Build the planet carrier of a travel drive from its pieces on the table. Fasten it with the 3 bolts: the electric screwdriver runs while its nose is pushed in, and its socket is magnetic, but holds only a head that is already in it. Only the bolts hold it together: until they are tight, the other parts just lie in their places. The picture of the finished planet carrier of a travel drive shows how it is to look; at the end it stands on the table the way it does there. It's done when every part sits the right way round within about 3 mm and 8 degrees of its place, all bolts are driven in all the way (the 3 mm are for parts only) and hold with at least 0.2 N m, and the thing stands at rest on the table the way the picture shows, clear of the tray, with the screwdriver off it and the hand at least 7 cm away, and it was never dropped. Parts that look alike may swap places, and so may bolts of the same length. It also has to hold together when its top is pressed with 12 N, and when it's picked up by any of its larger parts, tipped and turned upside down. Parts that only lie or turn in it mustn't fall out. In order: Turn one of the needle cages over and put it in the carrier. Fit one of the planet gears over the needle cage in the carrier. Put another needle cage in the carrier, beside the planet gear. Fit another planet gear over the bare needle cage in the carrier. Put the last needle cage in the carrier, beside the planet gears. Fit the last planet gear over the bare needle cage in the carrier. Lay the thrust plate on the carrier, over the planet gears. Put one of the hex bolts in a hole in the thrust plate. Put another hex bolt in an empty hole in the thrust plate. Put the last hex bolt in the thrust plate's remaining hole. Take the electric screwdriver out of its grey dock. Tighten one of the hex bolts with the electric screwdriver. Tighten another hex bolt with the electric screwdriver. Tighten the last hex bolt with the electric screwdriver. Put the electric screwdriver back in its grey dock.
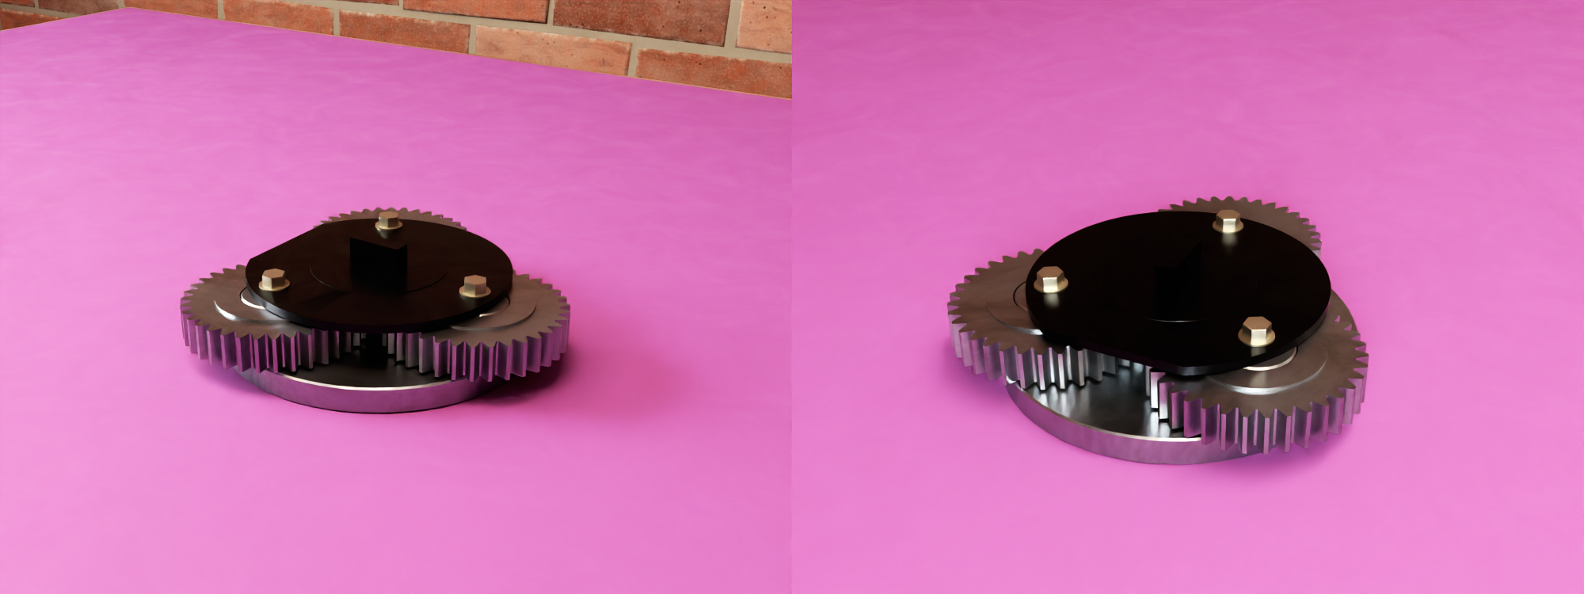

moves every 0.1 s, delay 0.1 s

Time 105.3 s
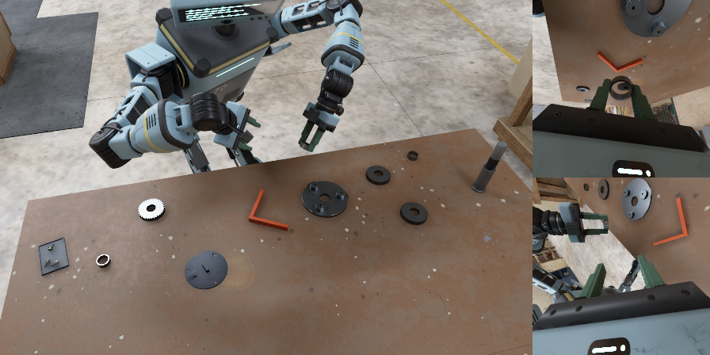C547 R490687468545579542462559429057e399679457 L531721492461585464549485414037e564648582

R490513490488500513500 L510532500512500486500e489513476
R490513490488500513500 L509530500512500486500e488514476
R490513489488500513500 L509530499512500487500
R491512489487500513500 L510531499512500487500e484517474
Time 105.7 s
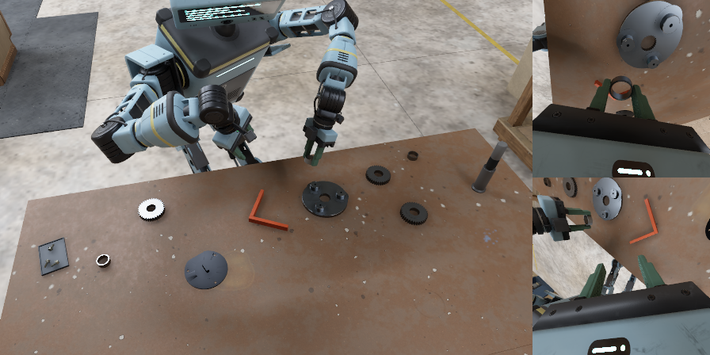C547 R486692463528592526453537420057e402675457 L536735491480596480547492412037e558654571

R491512490487500513500 L510533500512500487500e486523475
R490510489488500513500 L509535500511500488500e487526477
R490510489489500512500 L506532501508500491500
R492510490490500510500e504490502 L503526501504500495500e497522491
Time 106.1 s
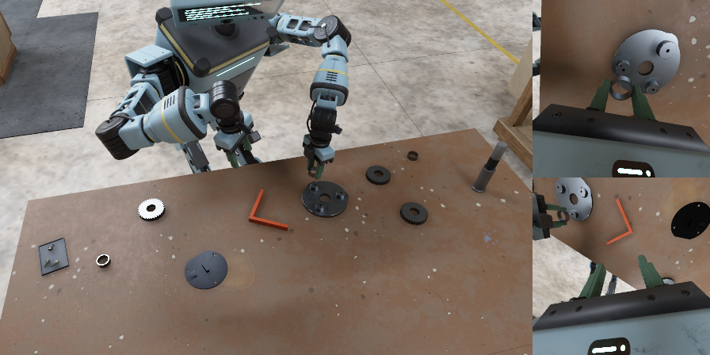C547 R481698458507600507448509415057e406672457 L540752491499600498546499411037e553664562

R494508493493500507500 L501516501
R497502497496500504500
R499499499 L500498499
hold
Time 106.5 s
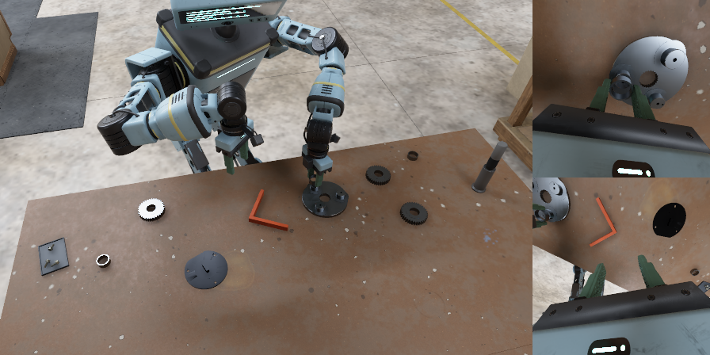C547 R479700456500600500447500415057e406670457 L540755491501600499546499411037e553668561

L500501500
hold
hold
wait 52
L501502500
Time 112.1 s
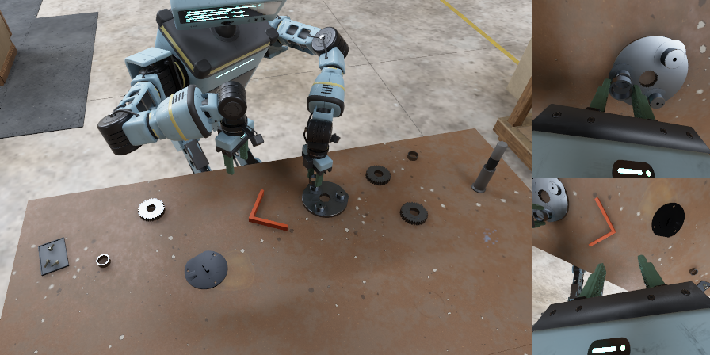C547 R479700456500600500447500415057e406670457 L540756491500600499546499411037e553669561

L502504500
L502505500
L502505500
L501505500
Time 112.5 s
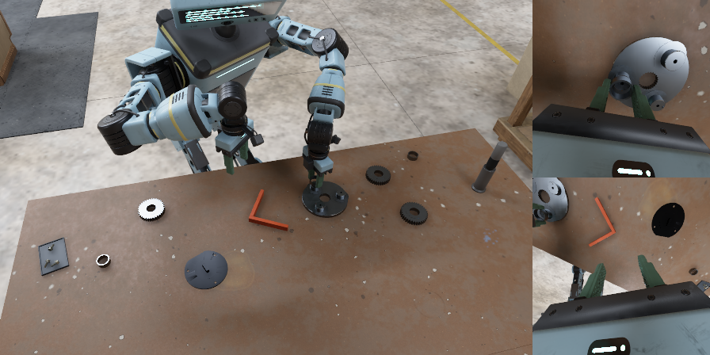C547 R479700456500600500447500415057e406670457 L541758491500600499546499411037e553670561

L501505499
L501504499
L500504499
L499505500
